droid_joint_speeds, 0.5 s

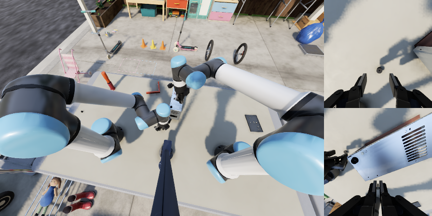R joints 40 4 102 92 94 159, 327 -47 226, -14 -22 -97, 87 -48 -1, 6. L joints 53 -1 138 137 90 98, 174 54 61, 0 1 -100, 71 -71 0, 50. Camera -95 12 846, 48 9 -87, 18 -98 0

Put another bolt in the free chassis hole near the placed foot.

[0.02, 0.03, 0.05, 0.08, 0.00, 0.03, 1.00, 0.00, 0.00, 0.00, 0.00, 0.00, 0.00, 0.41]
